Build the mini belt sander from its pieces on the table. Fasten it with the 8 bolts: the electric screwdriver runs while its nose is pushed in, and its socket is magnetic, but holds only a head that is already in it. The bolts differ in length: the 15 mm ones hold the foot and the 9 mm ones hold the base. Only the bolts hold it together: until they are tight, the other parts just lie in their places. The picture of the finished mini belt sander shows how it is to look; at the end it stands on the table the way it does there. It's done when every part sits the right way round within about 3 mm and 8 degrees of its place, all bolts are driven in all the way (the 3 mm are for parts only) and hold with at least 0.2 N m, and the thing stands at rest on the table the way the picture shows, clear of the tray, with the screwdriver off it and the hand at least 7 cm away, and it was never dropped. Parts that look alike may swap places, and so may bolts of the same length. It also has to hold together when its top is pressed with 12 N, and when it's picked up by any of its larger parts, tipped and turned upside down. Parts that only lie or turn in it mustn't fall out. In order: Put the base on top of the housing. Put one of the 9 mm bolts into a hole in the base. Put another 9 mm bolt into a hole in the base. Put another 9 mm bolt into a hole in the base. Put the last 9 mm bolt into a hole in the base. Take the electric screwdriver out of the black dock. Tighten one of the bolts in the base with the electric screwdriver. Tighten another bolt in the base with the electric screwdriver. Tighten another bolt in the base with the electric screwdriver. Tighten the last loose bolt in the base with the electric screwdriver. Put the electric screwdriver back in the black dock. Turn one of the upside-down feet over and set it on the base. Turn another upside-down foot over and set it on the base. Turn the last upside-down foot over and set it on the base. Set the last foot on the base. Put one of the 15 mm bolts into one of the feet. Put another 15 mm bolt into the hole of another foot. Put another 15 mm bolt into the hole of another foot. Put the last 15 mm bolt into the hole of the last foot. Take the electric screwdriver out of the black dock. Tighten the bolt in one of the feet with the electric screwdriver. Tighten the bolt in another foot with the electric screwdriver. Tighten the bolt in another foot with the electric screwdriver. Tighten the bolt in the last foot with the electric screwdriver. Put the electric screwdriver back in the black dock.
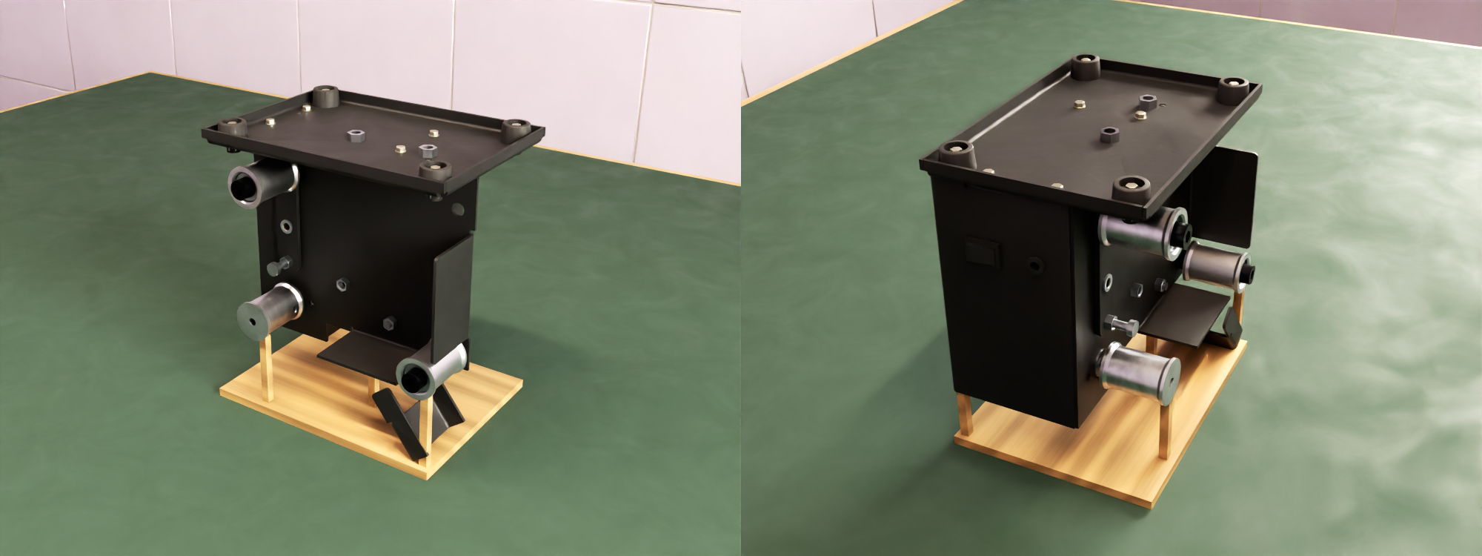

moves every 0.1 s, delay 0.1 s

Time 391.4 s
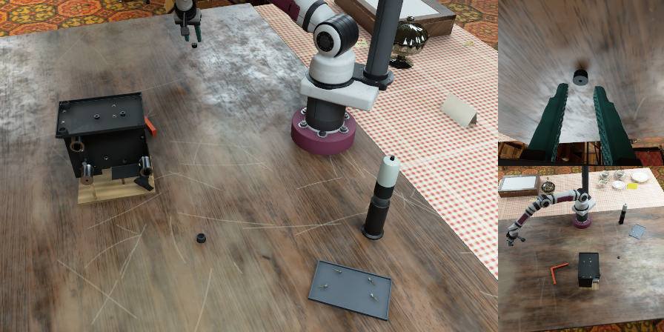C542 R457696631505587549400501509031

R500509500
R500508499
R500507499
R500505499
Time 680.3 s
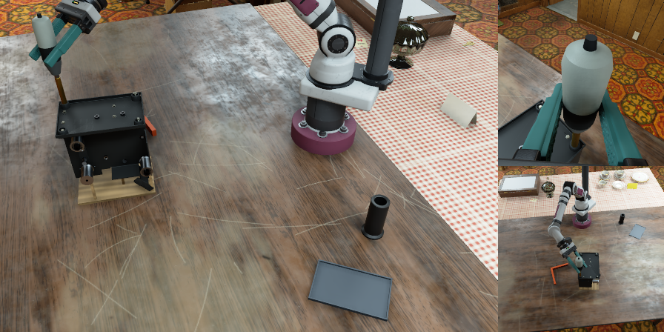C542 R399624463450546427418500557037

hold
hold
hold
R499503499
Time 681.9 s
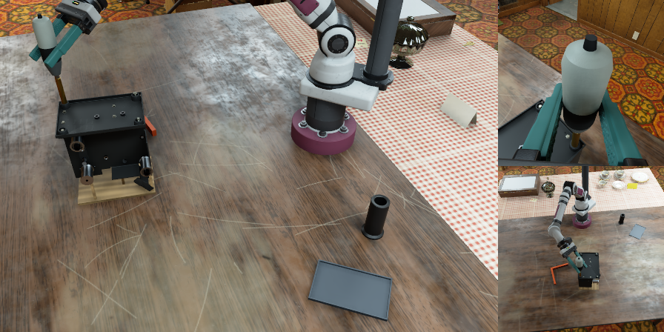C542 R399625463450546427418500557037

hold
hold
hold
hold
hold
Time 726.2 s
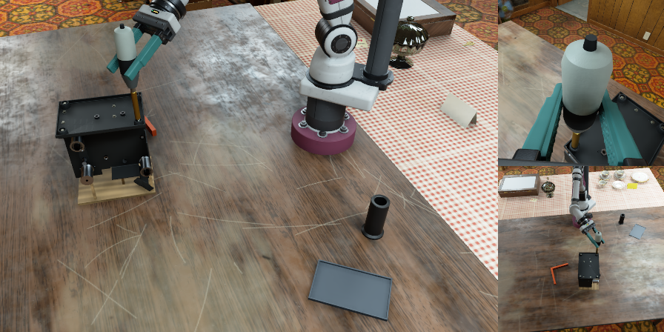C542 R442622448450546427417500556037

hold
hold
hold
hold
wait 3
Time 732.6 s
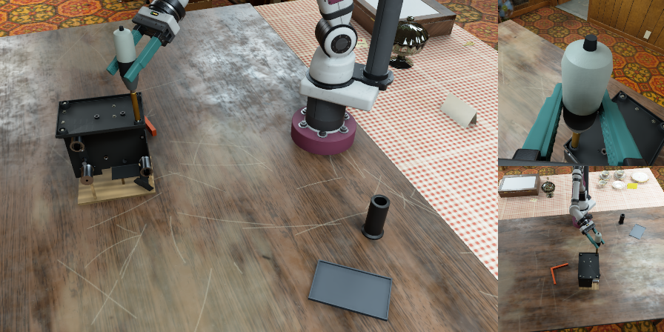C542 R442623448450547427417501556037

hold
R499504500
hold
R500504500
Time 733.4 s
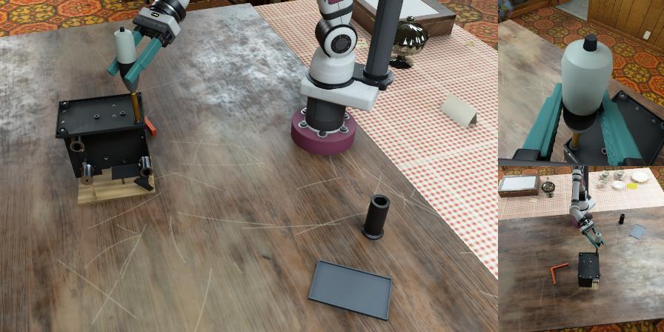C542 R442624448450546427417500556037

hold
hold
hold
hold
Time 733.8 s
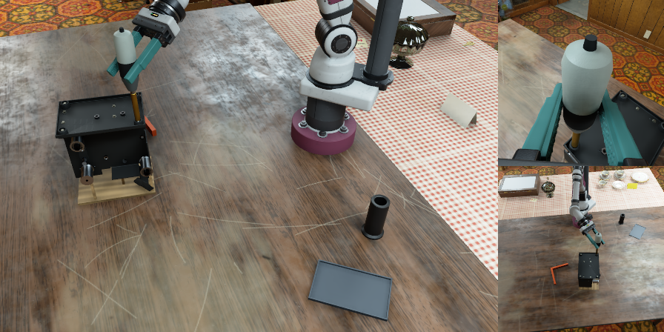C542 R442624448450547427417500556037

R500503500
hold
hold
R499503499
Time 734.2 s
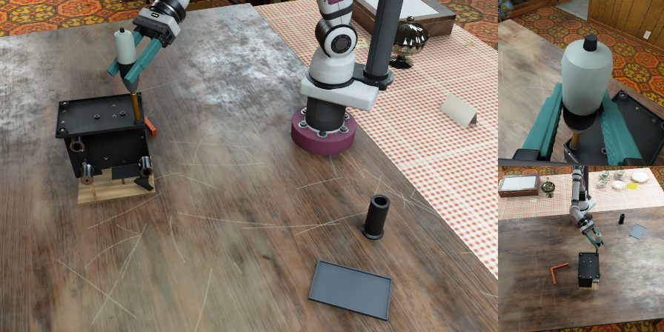C542 R442624448450546427417500557037

hold
hold
hold
hold
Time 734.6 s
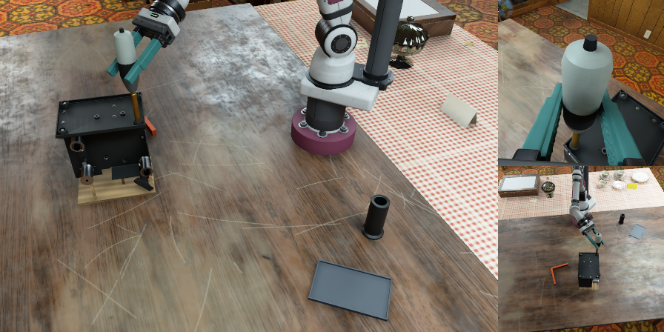C542 R442624448450547427417500556037

hold
hold
hold
R499502499
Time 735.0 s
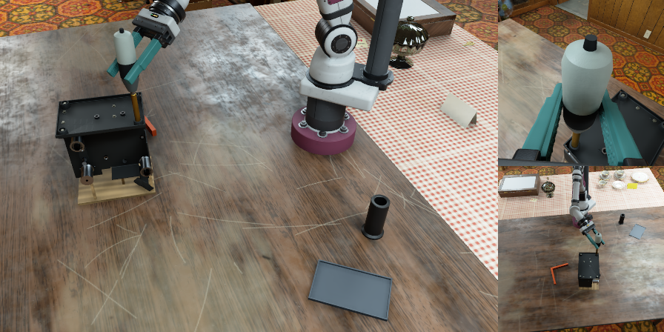C542 R442624448450547427417500556037

hold
hold
R499502500
hold
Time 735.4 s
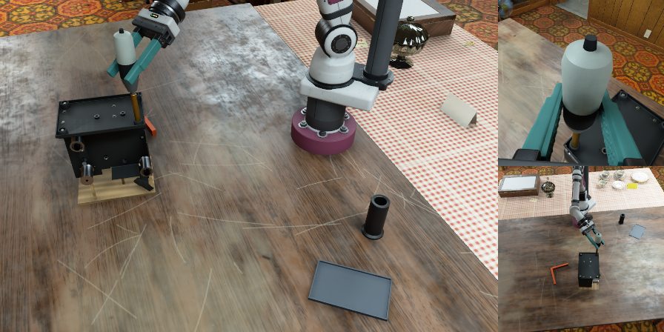C542 R442624448450547427417500556037

hold
R500502499
hold
R500502499
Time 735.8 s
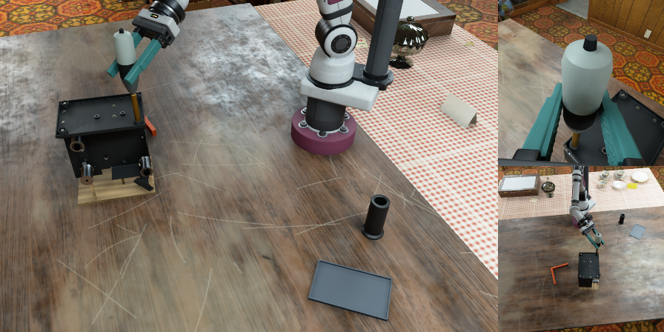C542 R442624448450547427417500557037

R500502499
hold
R500502499
hold
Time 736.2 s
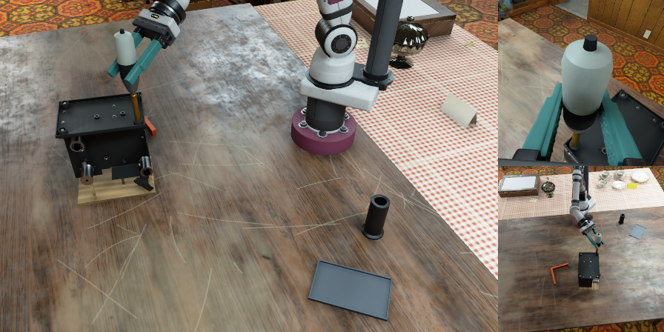C542 R442624448450547427418500557037

hold
hold
hold
R500502500
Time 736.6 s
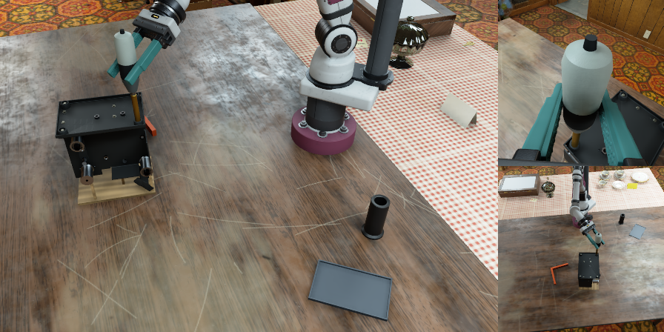C542 R442624448450547427418500557037

hold
hold
R499502499
R499503499
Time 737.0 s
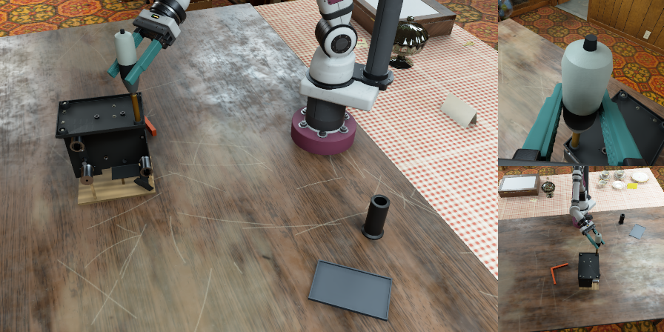C542 R442624448450547427417500556037

R499503500
hold
hold
R500502499
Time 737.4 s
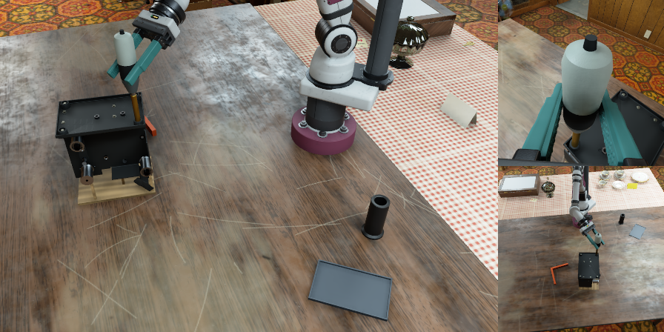C542 R442625448450547427417501556037

hold
hold
hold
hold
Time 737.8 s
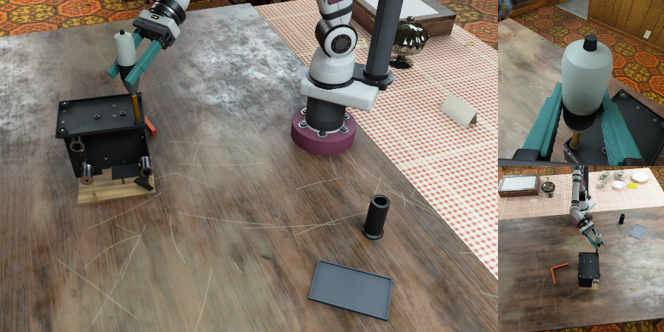C542 R442625448450547427417500556037

hold
R501502500
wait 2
R500503499
hold
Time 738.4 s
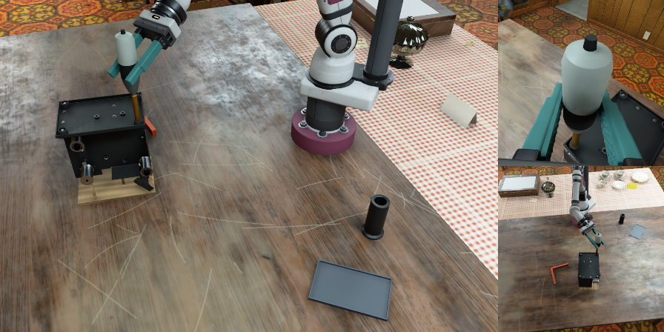C542 R442625448450546427417500557037

hold
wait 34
R500502500
R500500500
R499498500
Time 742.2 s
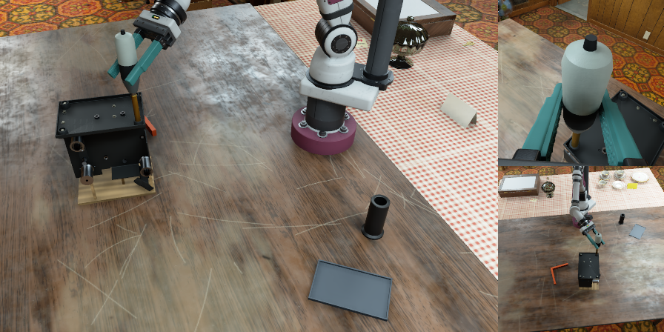C542 R442625448450546427417500556037

R500497500
R500496501
R500494501
R501491500
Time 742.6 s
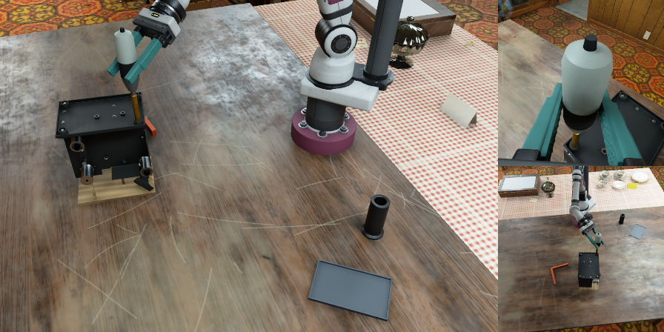C542 R442624448450546427417500556037

R504490499
R510490498500498500500
R522493496500494500500
R535497494500490500500
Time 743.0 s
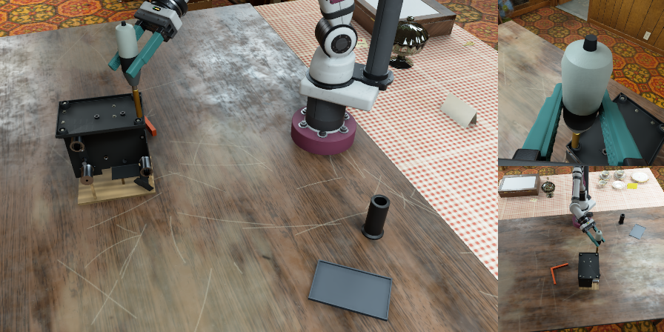C542 R444620447451547427417500556037

R544499492500486500500
R549500490500483500500
R551501488500481499500
R552502487500480499500
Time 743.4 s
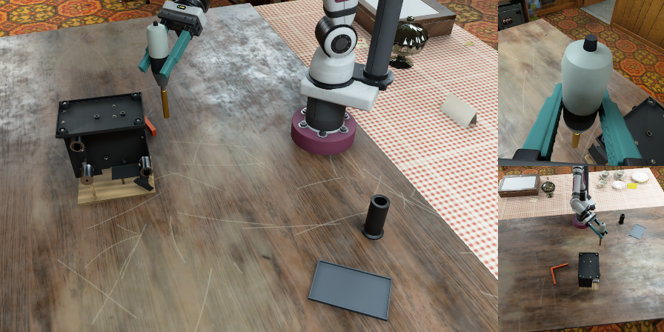C542 R461619444464547419408499540037

R552502487500479499500
R552502487499478499500
R551503486500477499500
R550503485500477499500
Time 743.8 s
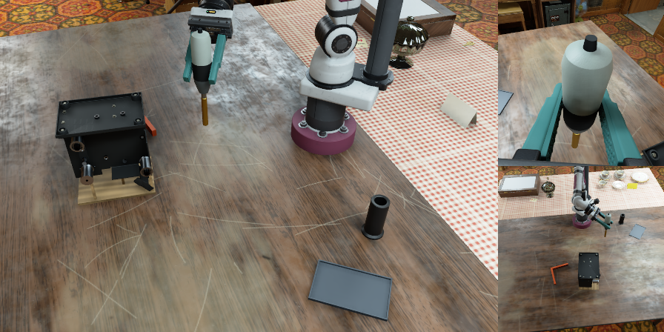C542 R483620439489547412401500512036

R550504487500476499500
R551504488499475500500
R552503487499475500500
R552501486500475499500
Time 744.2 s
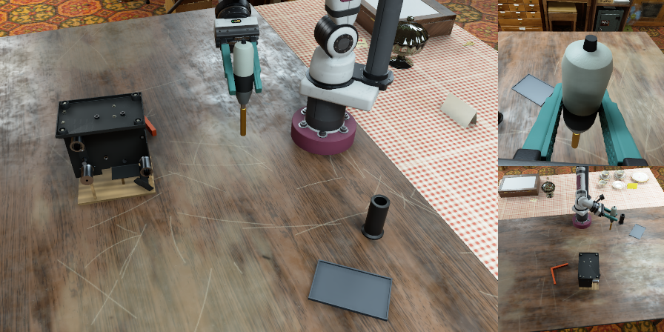C542 R505622432519547414402500479036

R552501486500475499500
R552501486500475499500
R552502487500475499500
R552503489499475499500
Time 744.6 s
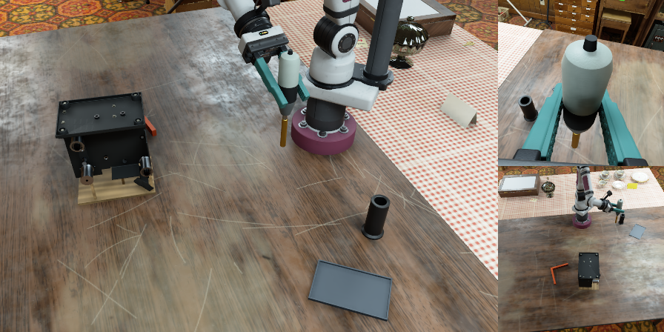C542 R527623426548547426416500446036

R551502491499476499500
R550501493499477500500
R550501494500477500500
R550503495500478499500
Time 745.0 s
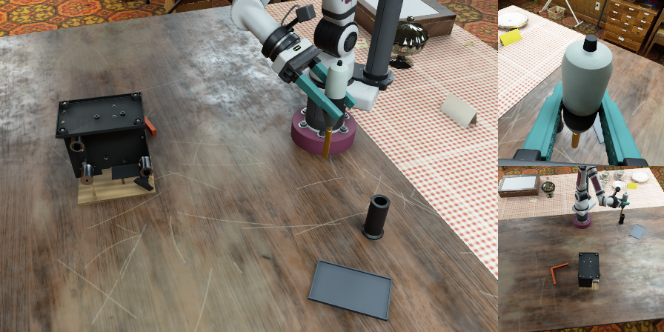C542 R549625421571547447440500420036

R550506499499479499500
R548512502499480499500
R537525503500481499500
R524537503500482499500
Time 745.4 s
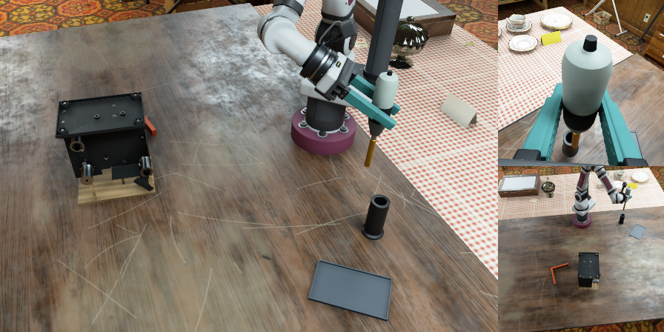C542 R570628420583547472468500405036

R513545503500483500500
R507549502500485500500
R503550500500488500500
R500547498500492501500
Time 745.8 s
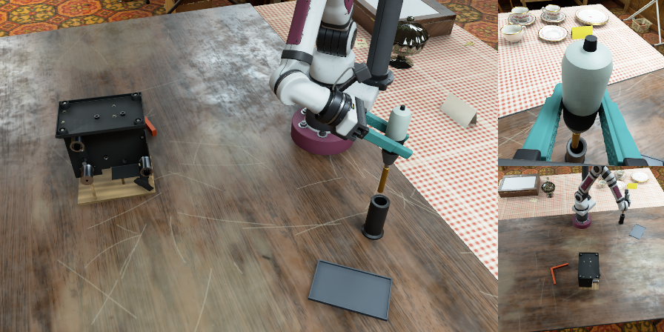C542 R577646421589546494493501400036

R499540499500496501500
R498532500
R498522500
R499513500
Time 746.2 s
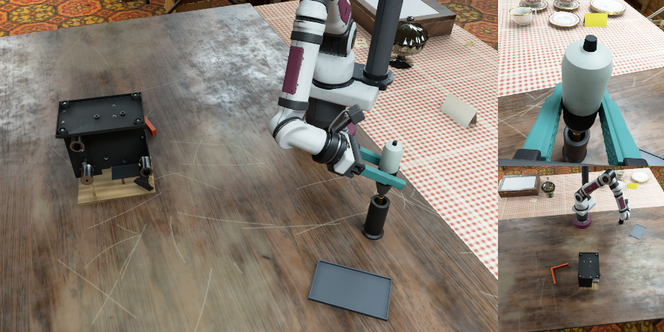C542 R577664421589546501501501400036

R500506501
hold
hold
hold
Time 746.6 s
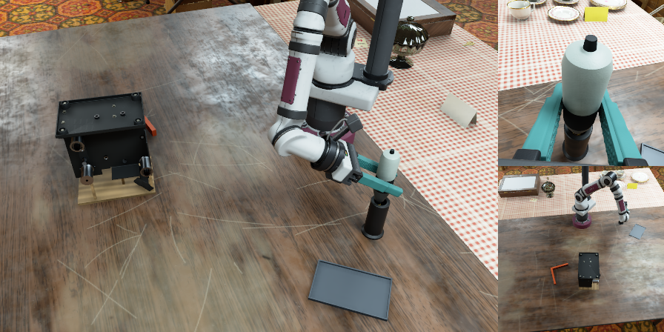C542 R577668421589546501501501400036

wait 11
R501501499
R502503498
R502504499
R500504500
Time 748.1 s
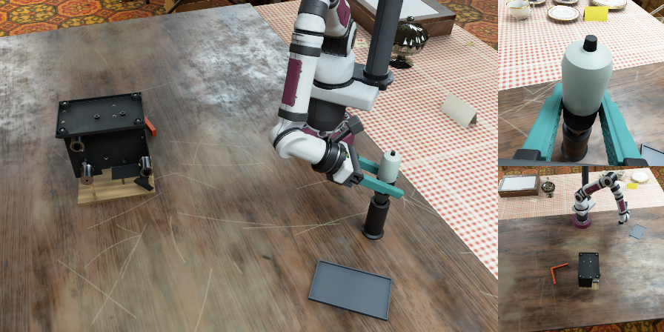C542 R578669420589546501501501400036

R500505500
R500505500
R500504500
R499503500
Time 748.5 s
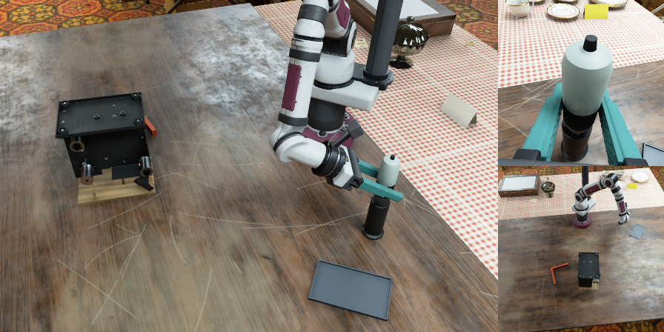C542 R578671421589546501501501400036

R499502500
R499501500499500501500
hold
hold
